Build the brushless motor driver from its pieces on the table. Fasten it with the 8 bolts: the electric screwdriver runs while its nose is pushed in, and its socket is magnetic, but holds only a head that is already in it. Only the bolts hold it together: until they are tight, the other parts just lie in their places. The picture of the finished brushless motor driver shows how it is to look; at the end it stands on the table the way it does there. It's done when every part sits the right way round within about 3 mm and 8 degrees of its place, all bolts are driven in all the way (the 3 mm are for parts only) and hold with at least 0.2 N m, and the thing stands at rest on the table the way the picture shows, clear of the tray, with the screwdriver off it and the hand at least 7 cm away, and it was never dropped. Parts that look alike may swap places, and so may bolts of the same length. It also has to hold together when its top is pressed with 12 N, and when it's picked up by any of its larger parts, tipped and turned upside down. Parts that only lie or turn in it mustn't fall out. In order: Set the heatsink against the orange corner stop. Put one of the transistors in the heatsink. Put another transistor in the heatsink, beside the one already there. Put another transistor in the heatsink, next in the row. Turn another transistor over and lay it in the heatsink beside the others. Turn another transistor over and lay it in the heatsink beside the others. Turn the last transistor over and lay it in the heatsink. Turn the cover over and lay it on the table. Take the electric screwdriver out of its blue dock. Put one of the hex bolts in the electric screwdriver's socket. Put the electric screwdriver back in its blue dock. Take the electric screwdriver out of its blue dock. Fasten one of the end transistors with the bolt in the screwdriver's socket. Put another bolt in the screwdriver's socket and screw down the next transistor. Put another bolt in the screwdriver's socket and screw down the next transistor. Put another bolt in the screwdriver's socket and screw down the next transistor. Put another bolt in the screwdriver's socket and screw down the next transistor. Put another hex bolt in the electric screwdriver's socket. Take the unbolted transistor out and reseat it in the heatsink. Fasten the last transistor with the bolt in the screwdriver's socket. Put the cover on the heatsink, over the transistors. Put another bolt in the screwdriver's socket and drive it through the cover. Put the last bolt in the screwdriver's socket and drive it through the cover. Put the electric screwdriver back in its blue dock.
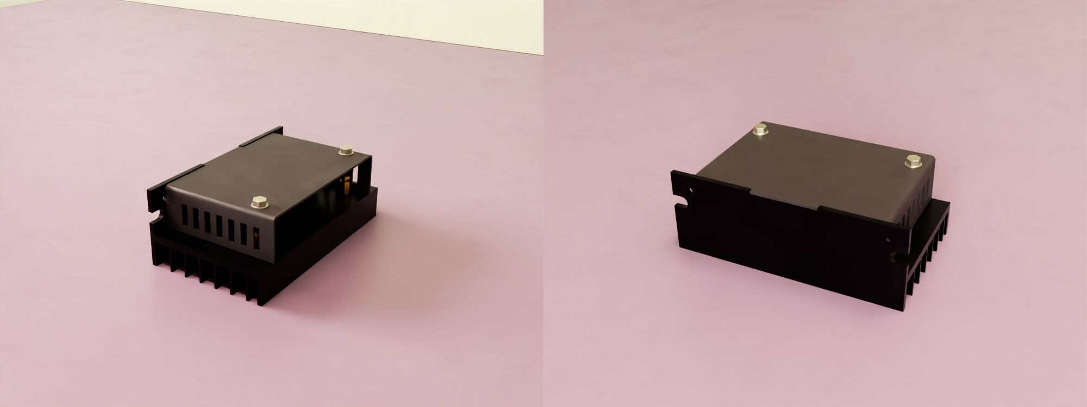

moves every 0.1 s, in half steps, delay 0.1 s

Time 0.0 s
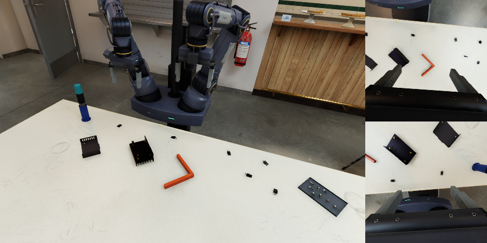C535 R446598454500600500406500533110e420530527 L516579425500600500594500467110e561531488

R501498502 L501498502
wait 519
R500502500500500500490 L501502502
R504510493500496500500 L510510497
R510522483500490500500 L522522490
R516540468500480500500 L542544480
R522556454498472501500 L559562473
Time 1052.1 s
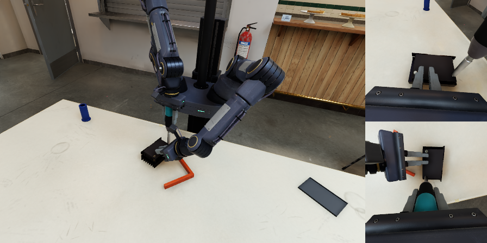C535 R495622422499600498413500550033e475509475 L485650408434558548559500581011e571558402

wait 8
L501500502
hold
L501502504
R501498502 L501506504
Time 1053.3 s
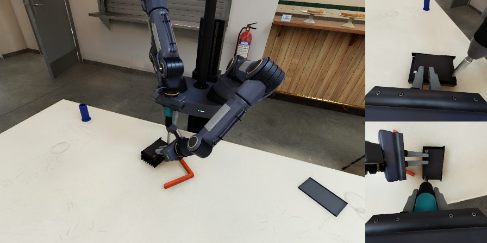C535 R495623422499600498413500550033e475509475 L485650408434558548559500581011e571558402

L501508504
R500500500 L501506502
L499506502
R501500502 L499506502
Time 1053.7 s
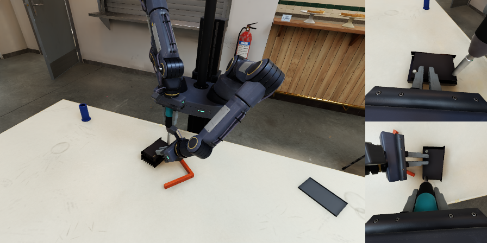C535 R495623421499600499413500550033e475509474 L485652408434558548559500581011e571559402

hold
L501506502
hold
hold
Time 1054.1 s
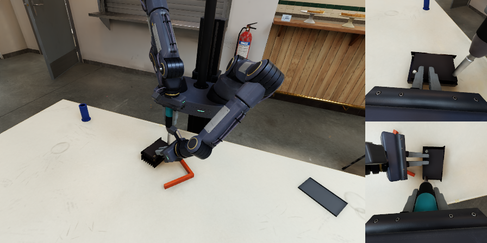C535 R496623422499600498413500550033e475509474 L485652408434557548559500581011e571559401

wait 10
R501502502
R501504502
R501506502
R501506502
R501508504
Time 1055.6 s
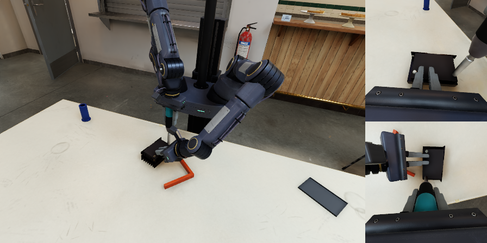C535 R496623422498600498413499550033e475509474 L485652408434557548559500581011e571560401

hold
hold
R499504502499500498500
hold
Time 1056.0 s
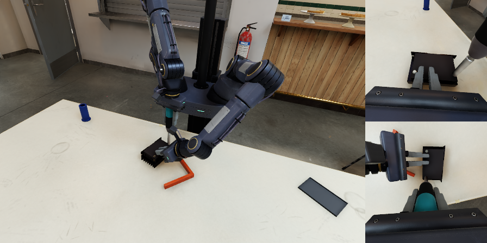C535 R496624422498600498413499550033e476509474 L485652408434557548559500581011e571560401

hold
hold
hold
hold
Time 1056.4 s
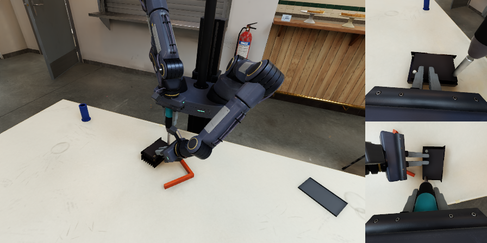C535 R495624422499600498413500550033e475509474 L485652408434557548559500581011e571560401

hold
hold
hold
hold
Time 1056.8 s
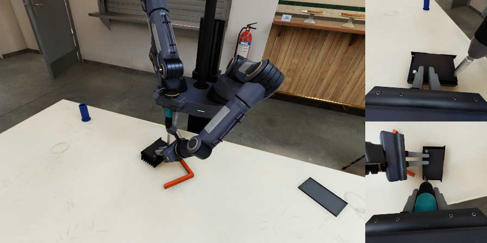C535 R495624422499600498413500550033e475509474 L485652408434557548559500581011e571560401

R501504502
R501506502
hold
R501506502
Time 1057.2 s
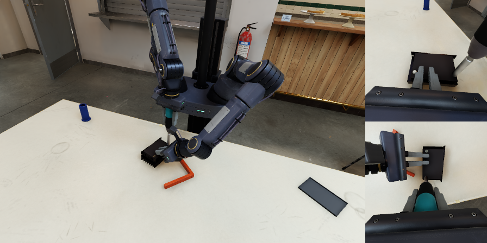C535 R495624422499600498413500550033e475509474 L485652408434557548559500581011e571560401

hold
hold
R501506502
hold
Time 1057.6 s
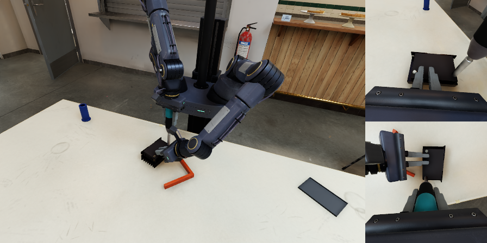C535 R495624422499600498413500550033e475509474 L485652408434557548559500581011e571560401

hold
hold
hold
hold
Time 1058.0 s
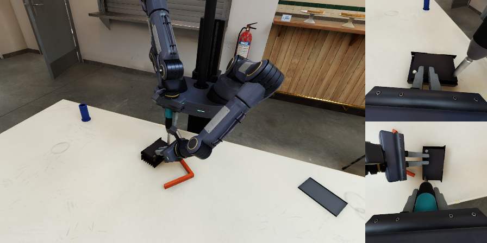C535 R495624422499600498413500550033e475510473 L485652408434557548559500581011e571560401

hold
R501506502
hold
hold
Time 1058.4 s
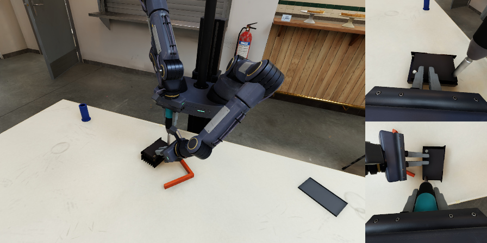C535 R495625422499600498413500550033e475510473 L485652408434557548559500581011e571560401

hold
hold
hold
hold
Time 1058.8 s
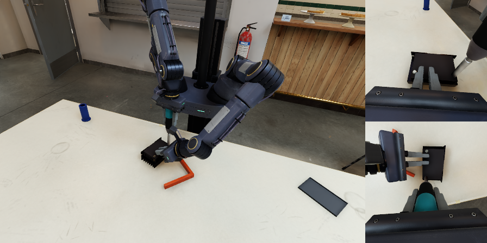C535 R495625422499600498413500550033e475510473 L485652408434557548559500581011e571560401

R501506502
hold
hold
hold
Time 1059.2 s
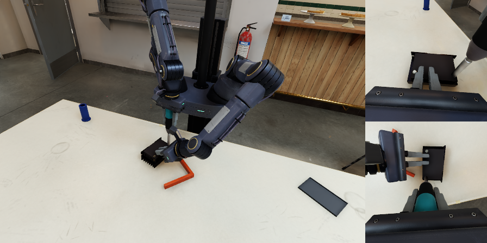C535 R495625422499600498413500550033e476510473 L485652408434557548559500581011e571560401

hold
hold
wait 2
R501500502
R501494502
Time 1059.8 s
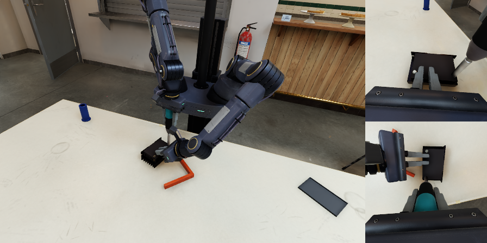C535 R495625422499600498413500550033e476510473 L485652408434557548559500581011e571560401

hold
hold
hold
hold
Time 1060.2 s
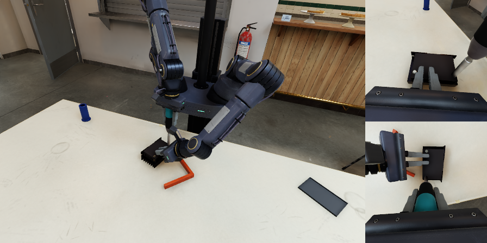C535 R495624422499600498413500550033e475509474 L485652408434557548559500581011e571560401

R502500501
hold
hold
R501500502
hold
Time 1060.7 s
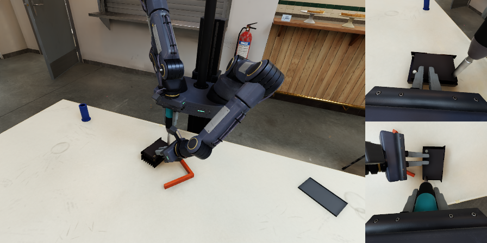C535 R496624422498600498413500550033e476509474 L485652408434557548559500581011e571560401

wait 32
R501498502
R501496502
R501490502
R501480502
R502470501
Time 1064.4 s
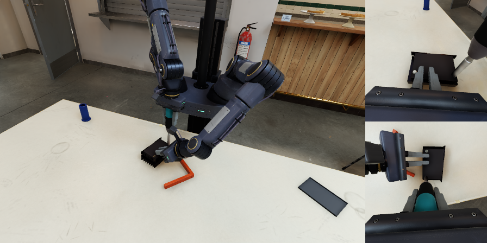C535 R495624422499600498413500550033e475509474 L485652408434557548559500581011e571560401

R500462500
R492458502500498500500 L502504501
R475456513500492500500 L504498499
R455460523500484500500 L509486495
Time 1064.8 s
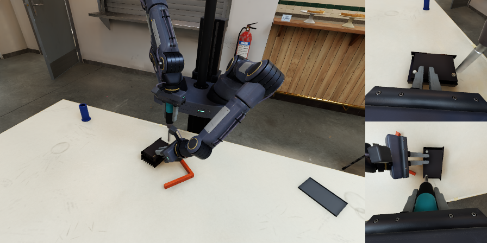C535 R495617422499600498413500550033e473507478 L485652408434557548559500581011e571559401

R431474534500474500500 L520466488
R414486543500464500500 L535450478500500500519
R410492548500462500500 L547446468
R404492552501460502500 L556444457
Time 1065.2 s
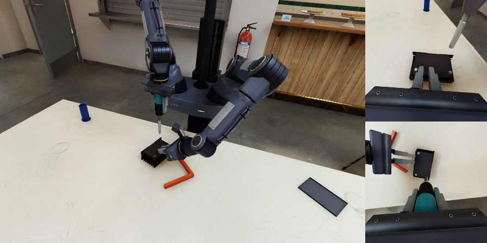C535 R482612428500600498406501534033e464505488 L489646405434558548559500581011e574554403

R403492554501460502500 L565442450
R403494552501460502500 L568442447
R404496552500462500500 L569446451500502500500
R404496550500462500500 L565454457
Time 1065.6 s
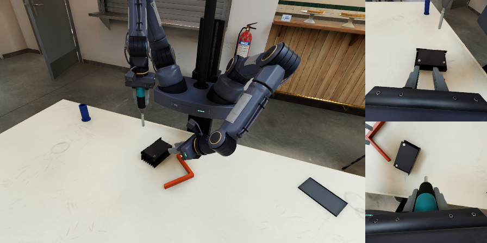C535 R465611437500600498400500509033e455504501 L500636396434558548559500581030e582546406

R403494552501460502500 L551464467
R404492552501460502500 L532476481
R403494548500460500500 L515488494
R403494546500462500500
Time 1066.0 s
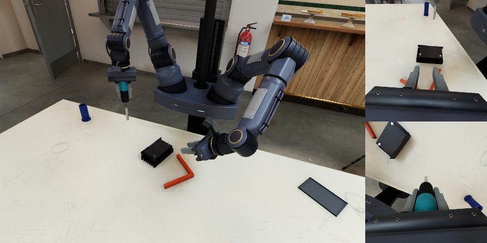C535 R442610449501600498403500477033e452504512 L512627388434558548559500580030e587543408

R401492549501460502500
R406490549501460502500
R404492550500460500500
R404494552500460500500
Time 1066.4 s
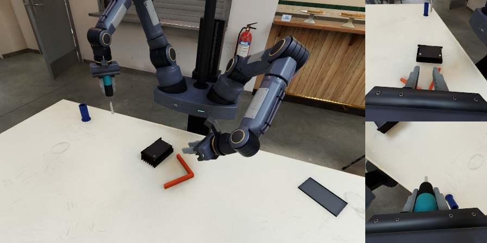C535 R421609458502600498413501451033e450504516 L513626387434558548559500580030e587543409

R403496554501460502500
R404496552499460502500
R408498549500462500500
R407498547500460500500
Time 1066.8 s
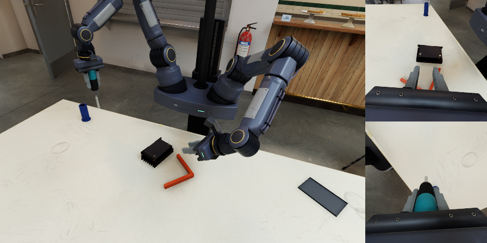C535 R401608469502600499430500429033e447505515 L513626387434558548559500580030e587543409

R409496544500462500500
R416496542499466502500
R436496532499474502500
R464496519500484500500
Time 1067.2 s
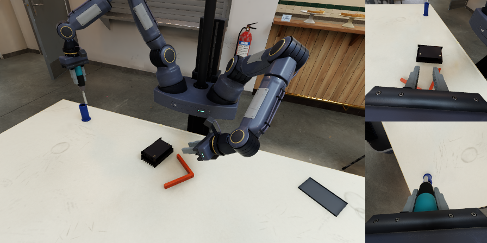C535 R384608477503600499449501414033e440509510 L513626387434558548559500580030e587543409

R486496508
R499496502
hold
hold
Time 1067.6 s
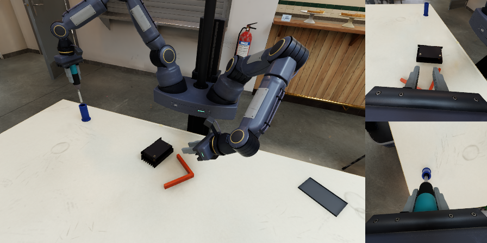C535 R377608480503600499458501409033e437511509 L513626387434558548559500580030e587543409

hold
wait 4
R502498501
R501502502
R501510502
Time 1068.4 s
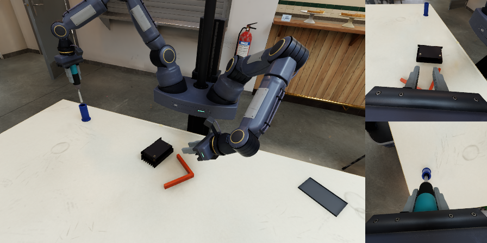C535 R377609480503600499458501409033e437511509 L513626387434558548559500580030e587543409

R501522502
R502534501
R503542503499500502500
R503546503
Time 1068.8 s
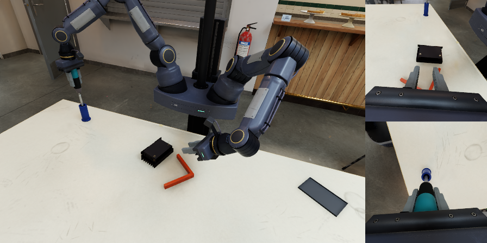C535 R377615480503600499458501409033e435512508 L513626387434558548559500580030e587543409

R502550501
R500548500
R502546501
R502538501
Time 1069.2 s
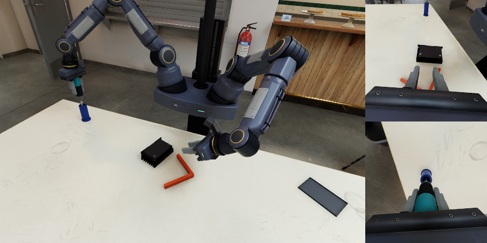C535 R376626480502600499458500409033e431515505 L513626387434558548559500580030e587543409

R502526501
R502514501
hold
R502498499
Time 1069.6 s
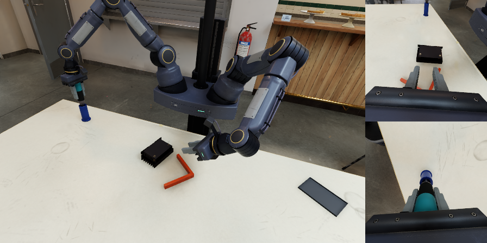C535 R377631480502600499458500409033e428518503 L513626387434558548559500580030e587543409

hold
hold
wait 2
R501500504
R501504504
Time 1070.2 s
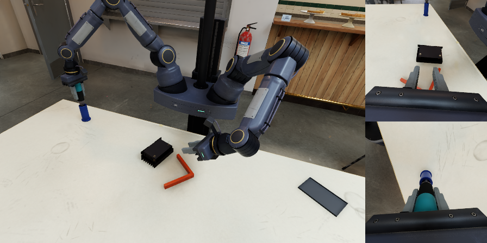C535 R377631480502600499458500409033e428518503 L513626387434558548559500580030e587543409

R503506503
R502506501
R502506501
R502506501
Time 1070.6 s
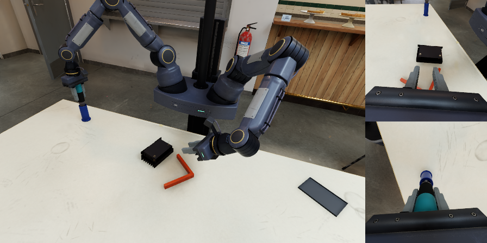C535 R377633480502600499458500409033e427519503 L513626387434558548559500580030e587543409

R503508503
R501494502
hold
R501492504
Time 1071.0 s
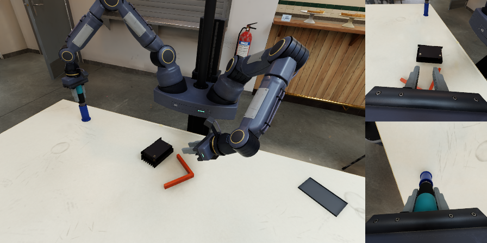C535 R377634480502600499458500409033e427520502 L513626387434558548559500580030e587543409

hold
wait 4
R501498504500500500523
hold
R501498504502500499500
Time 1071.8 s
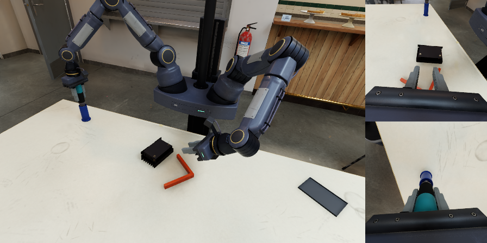C535 R377634480502600498458499409033e427519503 L513626387434558548559500580030e587543409

hold
hold
hold
hold
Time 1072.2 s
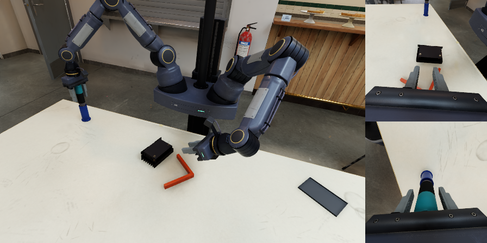C535 R377634481502600499458500409056e427519503 L513626387434558548559500580030e587543409

R502492499
R502482499
R502464501
R501450504
R501442502
